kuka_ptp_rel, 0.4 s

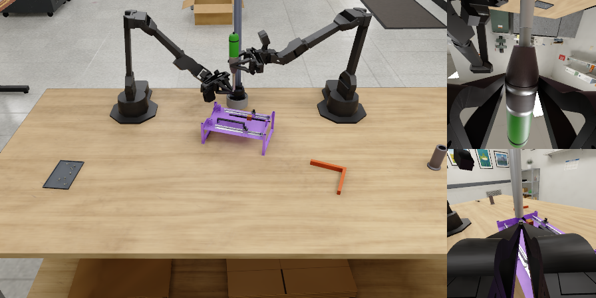R joints 95 7 132 -119 57 -35, 173 -29 166, 67 73 -14, 73 -68 0, 2. L joints 76 -4 121 1 -29 -1, 182 -27 301, 24 -97 3, 97 24 0, 36. Camera 1519 -42 956, -78 -1 -63, -1 100 -1

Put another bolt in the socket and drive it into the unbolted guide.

R: PTP_REL {A1 -0.21, A2 0.27, A3 -0.44, A4 -0.25, A5 -0.24, A6 0.04}
R: GRIP(0.0)
L: PTP_REL {A1 0.00, A2 -0.05, A3 -0.13, A4 0.03, A5 0.07, A6 -0.01}
L: GRIP(26.1)
